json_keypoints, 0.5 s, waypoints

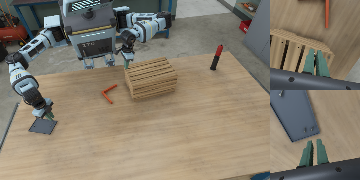R 604 -370 71, 1 8 -100, -84 54 3, 10. L 442 157 193, 2 -14 -99, -100 -9 0, 6. Base. Camera 1342 -26 931, -66 17 -73, 30 95 -4
{"right": {"points": [602.5, -379.3, 190.1, 616.2, -378.1, 70.0, 591.3, -362.0, 71.0]}, "left": {"points": [439.8, 173.9, 311.3, 428.7, 155.6, 192.5, 454.8, 158.1, 192.5]}, "base": [0.0, 0.0, 0.000]}

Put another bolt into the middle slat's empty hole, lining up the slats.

{"right": {"points": [606.7, -406.3, 154.5, 618.2, -415.1, 34.5, 594.2, -397.3, 34.6]}, "left": {"points": [439.9, 173.9, 311.3, 431.8, 155.8, 192.5, 451.9, 157.7, 192.6]}}
